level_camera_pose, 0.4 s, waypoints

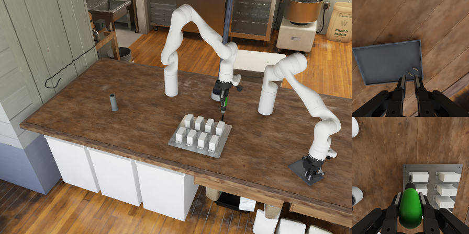R 246 979 1368, 1 100 0, -38 0 -92, 34. L 625 1145 955, 0 100 0, 38 0 -93, 17. Camera 1190, -2 62 78, 100 3 0
R562745592501600500462500408034 L656786489500600500538500407017

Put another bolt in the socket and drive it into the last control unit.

R562746591501600500462500408025
